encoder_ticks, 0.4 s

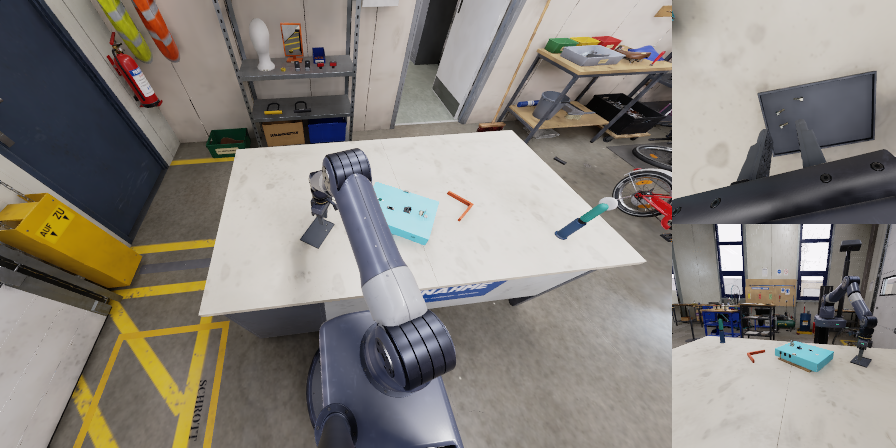R joints -14 75 53 0 53 -48, 625 140 45, -4 -1 -100, -89 46 3, 30. Torso joints 586. Base. Head -6 54. Camera 15 147 842, 58 -6 -81, -10 -99 0
1889,2905,2654,2046,2652,1498,30,586,0,0,2048,1981,2662

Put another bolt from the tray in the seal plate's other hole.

1887,2916,2665,2045,2613,1431,30,586,0,0,2048,1980,2662
